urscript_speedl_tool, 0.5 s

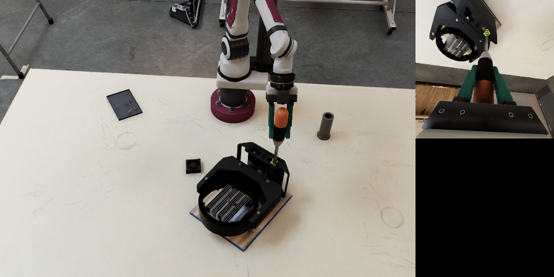R 197 980 926, 0 89 -46, 100 0 0, 35. Camera 1267, 0 73 68, 100 0 0

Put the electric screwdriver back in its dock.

speedl(in_tool([0.046, 0.065, -0.058, -0.28, 0.04, -0.50]), a=5)
rq_move(175)
